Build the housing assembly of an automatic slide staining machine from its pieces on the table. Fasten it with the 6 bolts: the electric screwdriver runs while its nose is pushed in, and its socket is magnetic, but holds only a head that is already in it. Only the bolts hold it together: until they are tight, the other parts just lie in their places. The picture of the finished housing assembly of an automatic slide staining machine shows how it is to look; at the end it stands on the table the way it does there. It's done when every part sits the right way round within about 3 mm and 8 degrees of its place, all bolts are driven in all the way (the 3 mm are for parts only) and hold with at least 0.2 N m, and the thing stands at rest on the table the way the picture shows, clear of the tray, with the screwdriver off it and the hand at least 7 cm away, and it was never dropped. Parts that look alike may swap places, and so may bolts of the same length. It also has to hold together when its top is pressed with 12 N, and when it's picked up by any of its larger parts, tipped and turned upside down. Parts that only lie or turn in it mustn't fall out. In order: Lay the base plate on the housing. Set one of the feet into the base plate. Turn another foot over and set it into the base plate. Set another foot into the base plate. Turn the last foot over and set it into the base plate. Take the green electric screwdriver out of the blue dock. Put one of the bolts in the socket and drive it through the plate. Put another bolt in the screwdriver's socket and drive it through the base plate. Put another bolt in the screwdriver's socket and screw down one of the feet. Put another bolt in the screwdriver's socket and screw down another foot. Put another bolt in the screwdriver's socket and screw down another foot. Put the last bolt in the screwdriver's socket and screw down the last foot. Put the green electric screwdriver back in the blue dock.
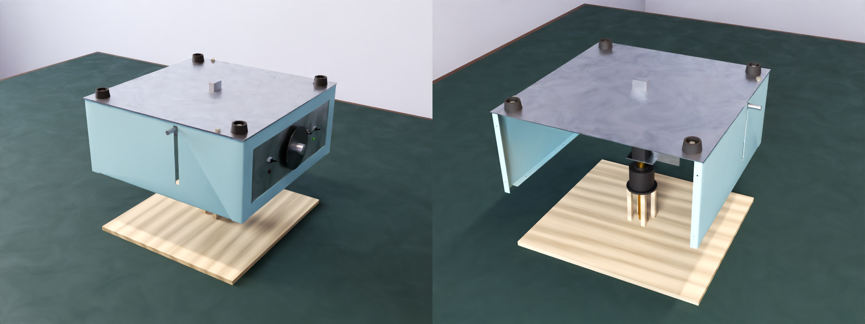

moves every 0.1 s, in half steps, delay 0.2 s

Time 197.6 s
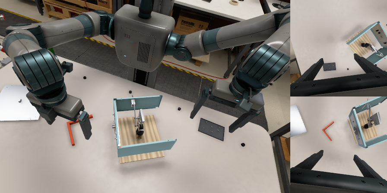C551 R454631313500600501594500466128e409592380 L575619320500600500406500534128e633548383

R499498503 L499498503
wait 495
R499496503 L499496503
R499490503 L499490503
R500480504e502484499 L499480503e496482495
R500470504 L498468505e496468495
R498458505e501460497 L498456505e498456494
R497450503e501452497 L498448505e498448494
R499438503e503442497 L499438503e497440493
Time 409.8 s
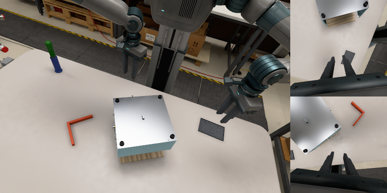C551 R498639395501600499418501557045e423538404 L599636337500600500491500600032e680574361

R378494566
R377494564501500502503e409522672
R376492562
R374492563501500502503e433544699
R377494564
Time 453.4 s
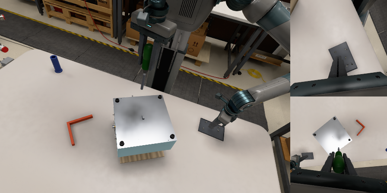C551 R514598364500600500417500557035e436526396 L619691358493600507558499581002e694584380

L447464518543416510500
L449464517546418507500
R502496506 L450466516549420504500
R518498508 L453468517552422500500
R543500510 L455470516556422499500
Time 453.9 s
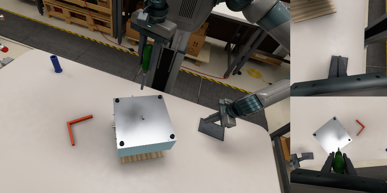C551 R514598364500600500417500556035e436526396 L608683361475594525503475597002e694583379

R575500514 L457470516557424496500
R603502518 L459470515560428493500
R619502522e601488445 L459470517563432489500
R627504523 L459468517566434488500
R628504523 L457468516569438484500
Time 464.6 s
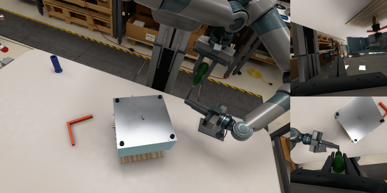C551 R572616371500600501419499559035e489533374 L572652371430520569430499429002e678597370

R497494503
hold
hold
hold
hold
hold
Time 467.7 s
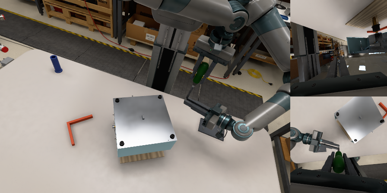C551 R572616371500600501418499557035e489533374 L572652371430521569430500429011e678596370

R499496503 L520498485
R499482503 L538506478495500498500
R497466503 L552518479490500491500
R476456504 L571536484476500479500e535458507
R446458505 L584554489462500466500
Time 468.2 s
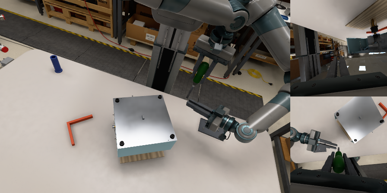C551 R572615371500600501418499557035e489532374 L576653368430522568430499429011e679596370

R409470501 L595566493449502454500
R383480499 L596568493441504446503
R365490497 L596566491438504444500
R361494499 L595564489437504442500
R361498499 L594560487437504442496
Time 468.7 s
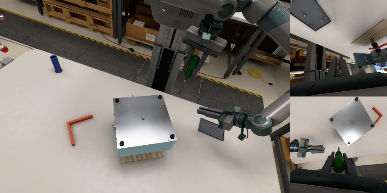C551 R557609370500600501418500557035e476528377 L594665366443560556428497430014e689584373

R362500501e377502553 L594556487438506444500
R362498501 L596558486440506443500
R360496502498500501500 L597560484440506445500
R359494500 L591560484447504450500
R359498500 L579556487456504457500
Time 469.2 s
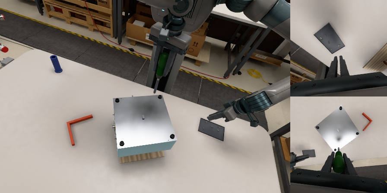C551 R528609370500600501418500557035e448529387 L615679363478595522425498434009e697574379

R367504499 L558550493471502471500
R378510498e417514571 L537542495482502483500
R404516499 L521532498
R435518499 L509524501
R464520502 L503516501
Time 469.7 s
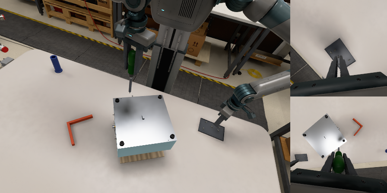C551 R500610369501600500418500557035e425532403 L628690361501600498423499436009e697577381

R484520502
hold
R500506504
hold
hold
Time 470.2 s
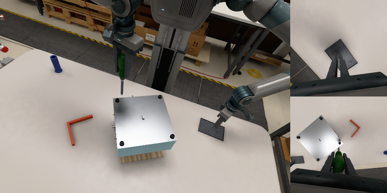C551 R493614369500600501418500557035e419535408 L629693361502600497423500436009e697579381

hold
hold
hold
hold
hold
hold
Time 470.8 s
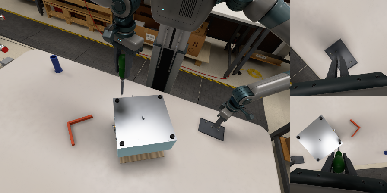C551 R493614369500600500418500557035e419535408 L629693361502600497423500436009e697579381

hold
hold
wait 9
R497498499
R496500495
R492502492
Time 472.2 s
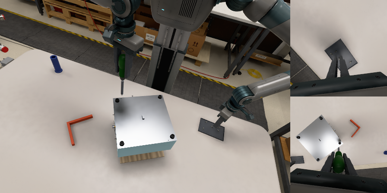C551 R493614369500600500418500557035e419535408 L629693361502600497423499436009e697579381

R494504496
R497506499
R498508501
R499508503
R499508503
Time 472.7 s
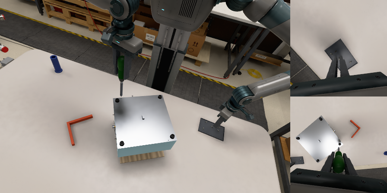C551 R493616367500600501418500557035e419536408 L629693361502600497423500436009e697579381

R499508503
R499506503
R497506503
R497506503
R498506505
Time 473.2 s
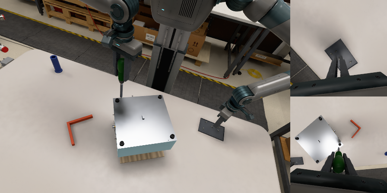C551 R493618367500600500418500557035e419537408 L629693361502600497423499436009e697579381

R499496503
hold
hold
hold
hold
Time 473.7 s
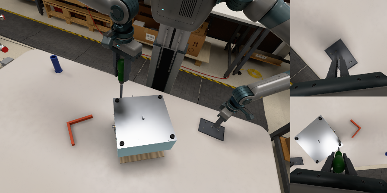C551 R492619367500600500418500557035e419538408 L629693361502600497423499436009e697579381

hold
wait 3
R498498505
R498500505
R499500507
R499500507
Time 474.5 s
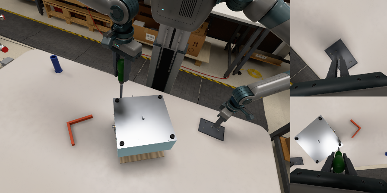C551 R492619367500600500418500557035e419538408 L629693361502600497423500436009e697579381

hold
hold
R499496503
R500496500
R500498500
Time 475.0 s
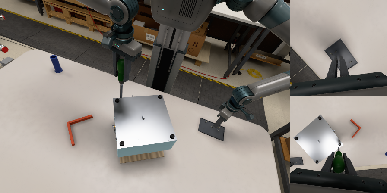C551 R492619368500600500418500557035e419538408 L629693361502600497423500436009e697579381

R500502500
R501504502
R499504503
R499502503
hold
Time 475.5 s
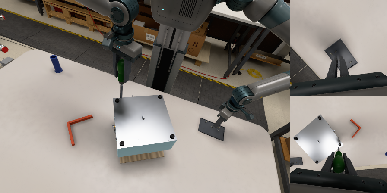C551 R493620367500600501418500557035e419538408 L629693361502600497423499436009e697579381

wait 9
R502498506
R505498507
R507498506
hold
R502498504
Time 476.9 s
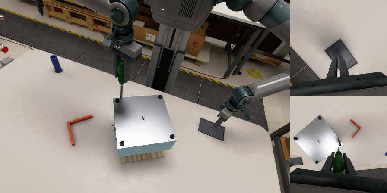C551 R493620367500600500418500557035e419539407 L629693361502600497423500436009e697579381

R496498502
hold
hold
hold
hold
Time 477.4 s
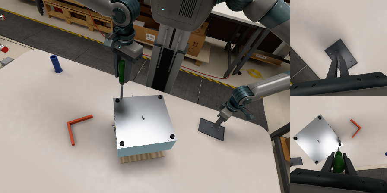C551 R493620367500600500418499557035e420539407 L629693361502600497423499436009e697579381

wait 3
R499500503
R499502503
R499506503
R499508503
R499508503
